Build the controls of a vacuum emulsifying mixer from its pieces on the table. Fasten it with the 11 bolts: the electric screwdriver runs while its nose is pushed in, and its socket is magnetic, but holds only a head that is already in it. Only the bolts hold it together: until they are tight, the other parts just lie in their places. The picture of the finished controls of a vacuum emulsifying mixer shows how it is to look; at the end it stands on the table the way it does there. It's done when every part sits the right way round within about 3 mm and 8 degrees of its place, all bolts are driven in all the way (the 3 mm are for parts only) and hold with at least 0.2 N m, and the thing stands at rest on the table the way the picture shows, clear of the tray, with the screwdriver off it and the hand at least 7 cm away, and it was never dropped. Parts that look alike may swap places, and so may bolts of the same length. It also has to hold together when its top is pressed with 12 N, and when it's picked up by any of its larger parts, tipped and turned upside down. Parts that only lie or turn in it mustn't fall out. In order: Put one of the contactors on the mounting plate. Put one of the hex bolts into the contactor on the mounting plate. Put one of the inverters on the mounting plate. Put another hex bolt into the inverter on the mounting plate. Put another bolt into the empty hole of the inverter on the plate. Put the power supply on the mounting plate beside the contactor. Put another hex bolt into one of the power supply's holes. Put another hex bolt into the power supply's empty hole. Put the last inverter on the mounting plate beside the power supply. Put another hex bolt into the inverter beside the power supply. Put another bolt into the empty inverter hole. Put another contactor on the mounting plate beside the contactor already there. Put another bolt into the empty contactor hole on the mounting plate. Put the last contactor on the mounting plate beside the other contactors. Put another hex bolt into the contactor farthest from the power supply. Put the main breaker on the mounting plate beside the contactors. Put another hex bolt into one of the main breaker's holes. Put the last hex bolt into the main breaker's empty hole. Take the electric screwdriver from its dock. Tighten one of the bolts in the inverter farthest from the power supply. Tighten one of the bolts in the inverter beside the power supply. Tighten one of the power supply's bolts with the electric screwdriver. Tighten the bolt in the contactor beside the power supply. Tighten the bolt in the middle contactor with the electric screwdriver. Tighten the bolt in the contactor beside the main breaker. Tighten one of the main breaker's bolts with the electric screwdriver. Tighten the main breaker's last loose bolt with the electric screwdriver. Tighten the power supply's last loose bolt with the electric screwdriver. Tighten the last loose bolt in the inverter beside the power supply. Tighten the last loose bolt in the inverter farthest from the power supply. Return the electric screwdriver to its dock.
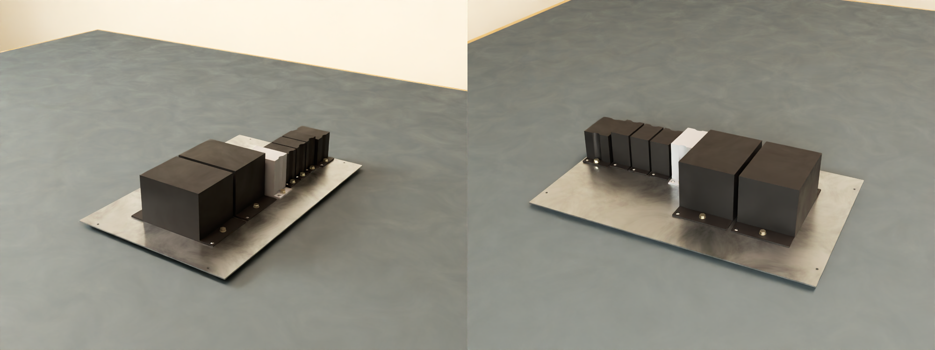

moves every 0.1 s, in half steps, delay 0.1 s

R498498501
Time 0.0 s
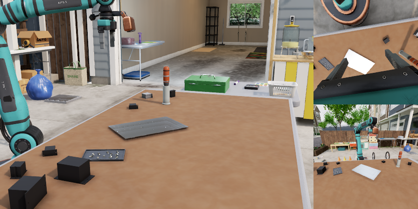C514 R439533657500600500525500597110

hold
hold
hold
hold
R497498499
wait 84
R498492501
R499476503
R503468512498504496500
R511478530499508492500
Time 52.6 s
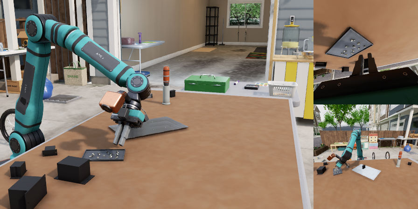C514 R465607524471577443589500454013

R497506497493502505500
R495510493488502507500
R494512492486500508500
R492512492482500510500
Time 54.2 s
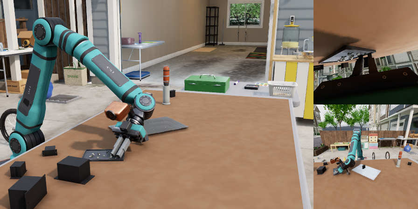C514 R463616521461557428588500452013

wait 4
R499498503500500500486
hold
hold
hold
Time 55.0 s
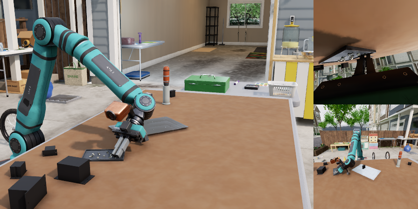C514 R463616521461557428588500452006

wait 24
R498496501
R499484503
R497466503
R492448512502492499500
R488442523505484498500
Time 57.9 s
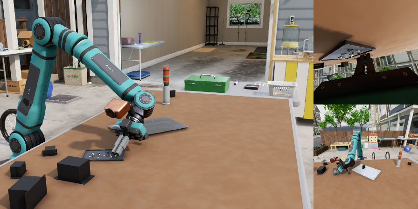C514 R462610522462558428589500454006

R484450533507472497500
R484464538511466495500
R484478538511460495500
R487486534513458494500
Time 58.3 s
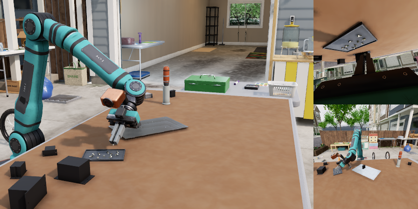C514 R460604528480563425597501474006

R487490534514456496500
R488492533514458496500
R487494536514458498500
R487494536514458498500
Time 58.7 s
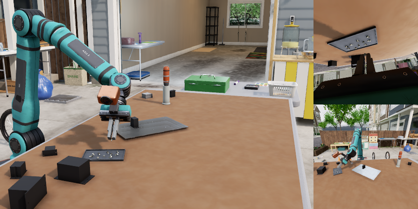C514 R458604534500570428600501501006

R487496536515456500500
R487496536513456501500
R488498538513456501500
R486498539513458501500
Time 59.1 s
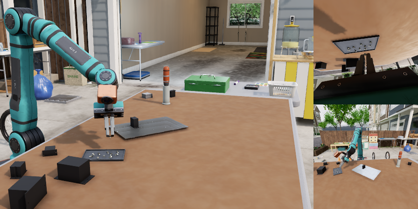C514 R456604540516575436597500525006

R484498538514458503500
R483500536513458505500
R483500536511460506500
R485500535511460506500
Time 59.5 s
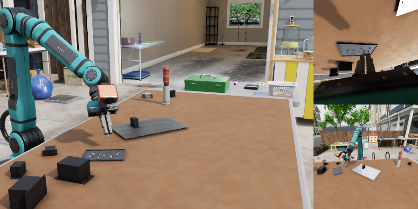C514 R453604546529580448587500549006

R486500537511462506500
R486500537510462507500
R484500538510460507500
R482500538510458509500
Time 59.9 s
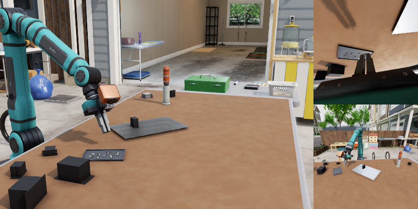C514 R450604554537585463570500571006

R482500538511456510500
R483498540509456511500
R483496542507456510500
R482498543507458510500
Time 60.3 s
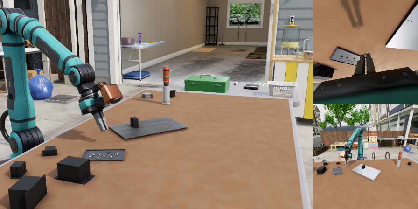C514 R447604561539589478548500587006

R482500543507458512500
R483500540506458513500
R485500541506456513500
R483500542504456514500
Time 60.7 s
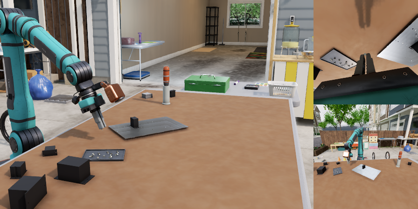C514 R445605567537592489527500596006

R484500544504458514500
R485498541502458514500
R487498541502458514500
R487500541501458513500
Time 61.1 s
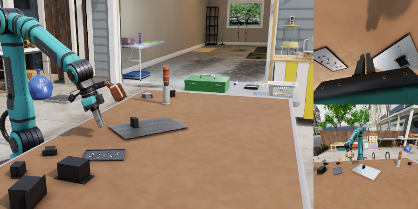C514 R442605574530595500500501600006

R488500542499458513500
R488498542499458513500
R489498540497458514500
R490500537497458512500
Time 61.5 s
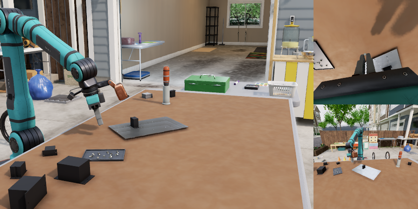C514 R440605583520598506470501595006

R492500536497458512500
R493500538495458513500
R494498537495458513500
R495498539494458511500
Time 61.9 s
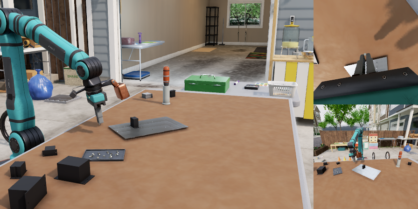C514 R439606588511599506449501586006

R497498538493458510500
R497500538491458510500
R501500537491458510500
R503500536491456508500
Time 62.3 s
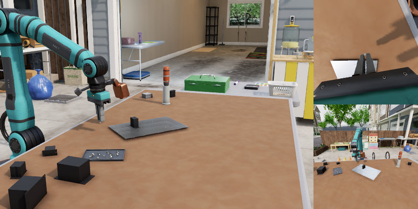C514 R439606596503600502425501566006

R506498534491458508500
R510498533488458507500
R514498531488458507500
R514498531487458506500
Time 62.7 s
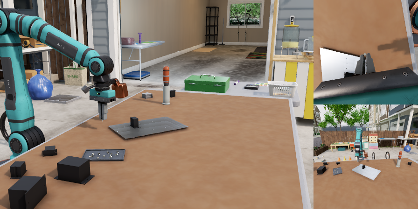C514 R441606601499600496412501547006

R517498530489458505500
R518498527488458503500
R524500525488458503500
R526498524488458503500
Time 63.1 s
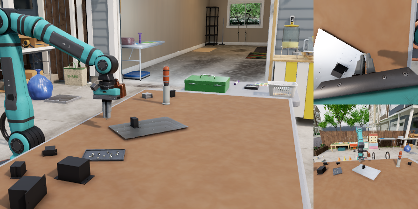C514 R444606606498599487402501522006

R527498523487458501500
R529498522487458499500
R532498519487458499500
R535496515487458499500
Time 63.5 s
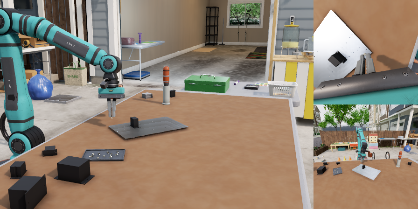C514 R450606610502598479400501495006

R537498514486458497500
R539500514487458495500
R541502515487458495500
R546502515487460495500
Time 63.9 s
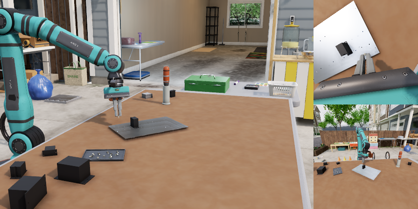C514 R457607613510596472405501469006

R551508517489466496500
R552514519492474497500
R544522516497482497500
R530528509
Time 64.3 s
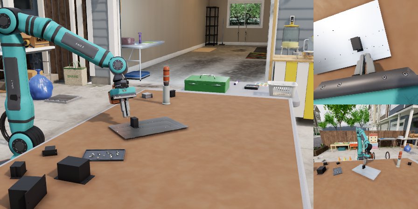C514 R466609616517594469412500452006

R514522503
hold
hold
hold
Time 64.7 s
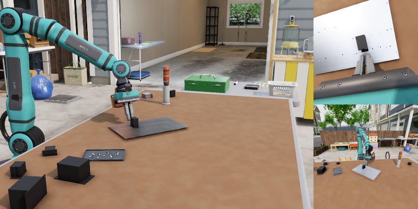C514 R468612616518594470413501451006

hold
R500498500
hold
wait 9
R501504493497500499500
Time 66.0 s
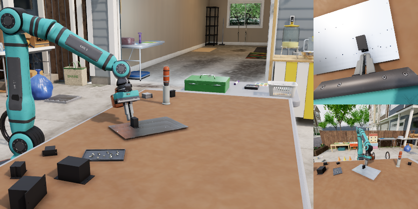C514 R469612616518594470413501451006

R507510486
R507514486
R507514490498498501500
R500510496
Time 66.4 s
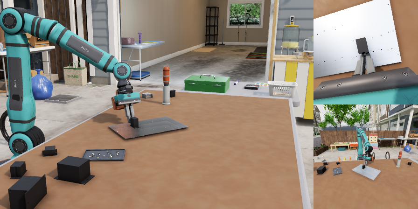C514 R470615614518593468413500450006

R499508498
hold
R498502501
hold
hold
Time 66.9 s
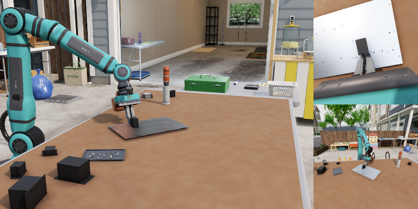C514 R470616614518593468413500450006

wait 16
R496498502
R496494502
R496492502
hold
R497498499
R499502498
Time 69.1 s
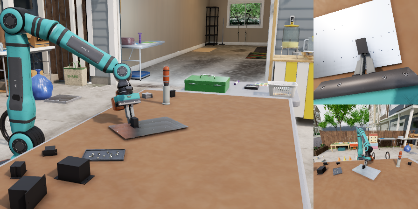C514 R470615614518593468413500450006

R500504500
R498504501
R498502501
hold
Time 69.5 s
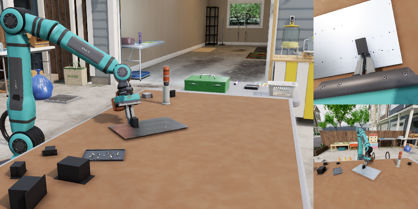C514 R470616614518593468413500450006

hold
hold
hold
R498498501
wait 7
R498498501500500500514
R498498501500500500504
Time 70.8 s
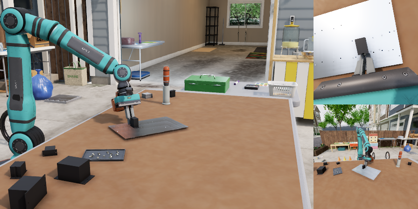C514 R470616614518593468413500450018

hold
hold
hold
hold
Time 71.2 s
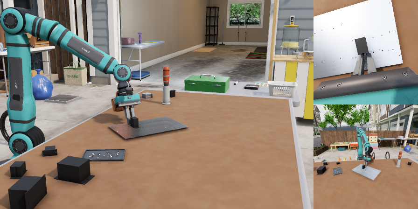C514 R470616614518593468413500450010

hold
hold
hold
hold
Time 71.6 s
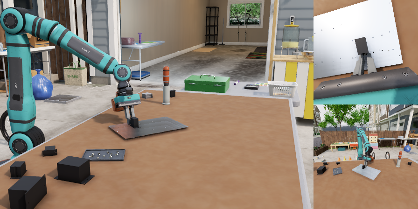C514 R470616614518593468413500450010

hold
hold
hold
hold
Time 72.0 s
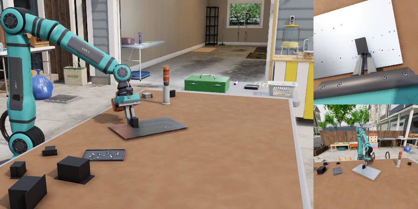C514 R470616614518593468413500450010

hold
hold
hold
hold
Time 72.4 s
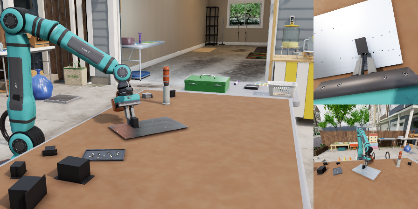C514 R470616614518593468413500450010

hold
hold
hold
hold
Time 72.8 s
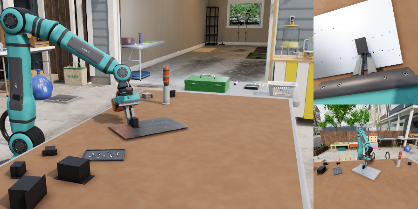C514 R470616614518593468413500450010

hold
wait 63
R498492501
R494478507
R490460511
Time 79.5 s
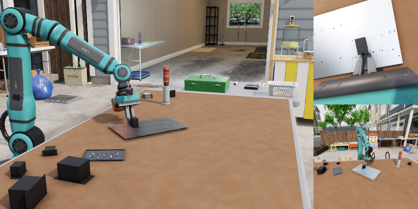C514 R470616614518593468413500450010

R484442509499502498500
R478430494502506499500
R471426464503510501500
R466434432503516503540
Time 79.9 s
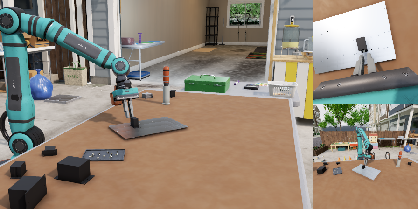C514 R467606614518593468412500452010

R466452401505520502540
R467472384505524502540
R468484377505526502540
R467488375505526502537
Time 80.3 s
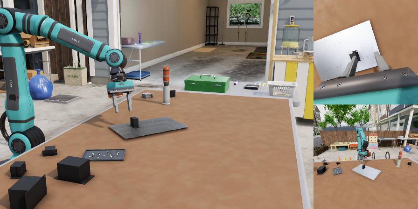C514 R461598597513595470407501463069

R467490375505526502500
R466490373505526502500
R466492373505528502500
R467494375505528502500
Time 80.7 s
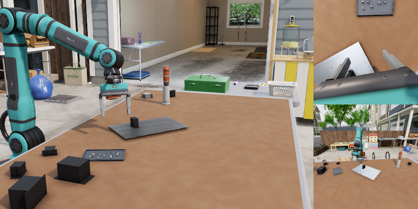C514 R456596574507596473402501479095

R469494378505528502500
R471494379505526502500
R469494378505526502500
R465494375505526502500
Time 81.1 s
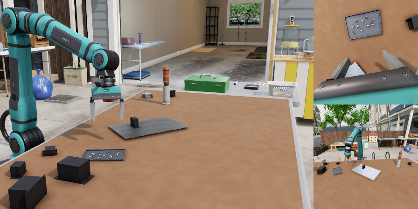C514 R450595552502597477400501495095

R464490374504526500500
R466488373504526500500
R468490372506526499500
R469492374506528499500
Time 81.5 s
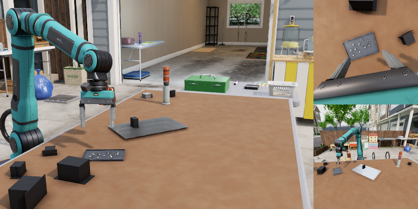C514 R445594529498598481401500511095

R468494377505528498500
R469492380504526498500
R472498386504522498500
R474506396502516499500
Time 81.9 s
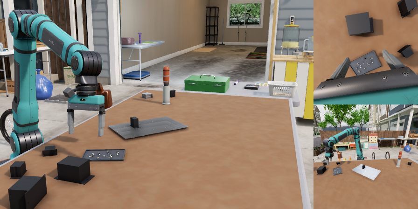C514 R439593506496599486404501528095

R479520411500510500500
R483526431500506500500
R488532457
R494528476
